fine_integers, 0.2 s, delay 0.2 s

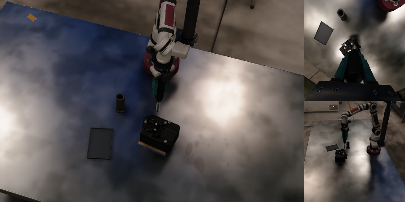R 356 77 268, 0 0 -100, -71 71 -1, 33. Camera 1371 277 1568, -59 -13 -80, -29 96 5
35554,7684,26801,-12014,28992,-74,3252

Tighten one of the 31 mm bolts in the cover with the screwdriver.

37168,13224,25002,-8338,30111,87,107
